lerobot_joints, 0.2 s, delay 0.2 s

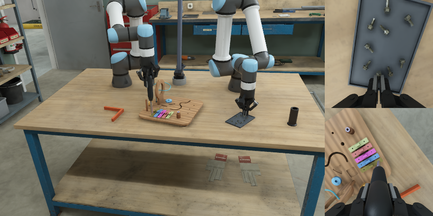R joints 23 14 93 107 90 155, 542 -74 225, 1 0 -100, 74 -68 1, 30. L joints -23 6 138 144 90 134, 454 443 28, -1 0 -100, -38 -93 0, 3. Camera 1915 318 796, -87 -21 -46, -21 98 -5
{"right_j1.pos": 22.6, "right_j2.pos": 13.8, "right_j3.pos": 92.6, "right_j4.pos": 106.7, "right_j5.pos": 90.0, "right_j6.pos": 155.2, "right_grip.pos": 36, "left_j1.pos": -23.4, "left_j2.pos": 5.7, "left_j3.pos": 138.3, "left_j4.pos": 144.1, "left_j5.pos": 90.1, "left_j6.pos": 134.5, "left_grip.pos": 3}

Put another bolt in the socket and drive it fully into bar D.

{"right_j1.pos": 22.6, "right_j2.pos": 13.9, "right_j3.pos": 93.0, "right_j4.pos": 107.3, "right_j5.pos": 89.9, "right_j6.pos": 155.3, "right_grip.pos": 24, "left_j1.pos": -23.4, "left_j2.pos": 5.7, "left_j3.pos": 138.3, "left_j4.pos": 144.1, "left_j5.pos": 90.1, "left_j6.pos": 134.5, "left_grip.pos": 0}
